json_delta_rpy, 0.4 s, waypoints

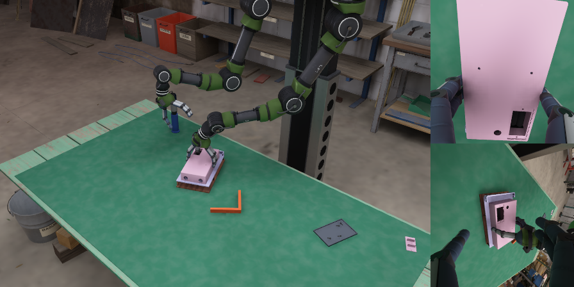R 474 -356 223, -18 61 -77, -41 67 62, 112, tips 0 -66 146, 12 64 147, -12 64 147. L 506 -185 76, 2 -1 -100, 44 -90 2, 113, tips 0 67 147, 12 -63 147, -12 -63 147. Base. Camera 1633 965 1231, -61 -57 -55, -68 73 -1

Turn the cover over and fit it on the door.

{"right": {"position": {"x": -48.0, "y": -67.3, "z": 55.8}, "rotation": {"roll": -13.7, "pitch": -0.1, "yaw": -15.8}, "grip": 0.63, "thumb": {"thumb_x": 0.0, "thumb_y": 17.0, "thumb_z": 0.0}, "index": {"index_x": 0.0, "index_y": -18.0, "index_z": -0.1}, "middle": {"middle_x": 0.0, "middle_y": -17.0, "middle_z": -0.1}}, "left": {"position": {"x": -0.8, "y": 0.5, "z": -2.3}, "rotation": {"roll": -0.1, "pitch": 0.0, "yaw": 0.0}, "grip": 1.00, "thumb": {"thumb_x": 0.0, "thumb_y": 20.9, "thumb_z": -9.1}, "index": {"index_x": 0.0, "index_y": -21.2, "index_z": -5.8}, "middle": {"middle_x": 0.0, "middle_y": -21.1, "middle_z": -5.8}}, "base": {"forward": 0.1, "left": -0.1, "turn_left": 0.0}}
